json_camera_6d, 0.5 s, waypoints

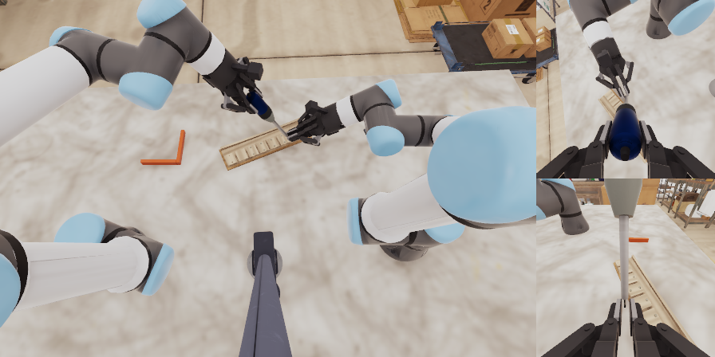R 82 -136 837, -81 28 51, -5 -91 41, 10. L -39 -196 684, 52 33 79, -28 94 -20, 36. Camera 841, 0 -41 -91
{"right": {"position": [0.082, -0.136, 0.837], "rotation": [-0.579, -0.308, -0.755, -0.053, -0.910, 0.412], "gripper": 0.010}, "left": {"position": [-0.039, -0.196, 0.684], "rotation": [0.804, 0.115, -0.583, -0.282, 0.938, -0.203], "gripper": 0.036}}

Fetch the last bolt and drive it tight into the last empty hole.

{"right": {"position": [0.096, -0.140, 0.830], "rotation": [-0.578, -0.309, -0.755, -0.053, -0.909, 0.413], "gripper": 0.010}, "left": {"position": [-0.044, -0.196, 0.684], "rotation": [0.802, 0.115, -0.586, -0.281, 0.938, -0.201], "gripper": 0.026}}
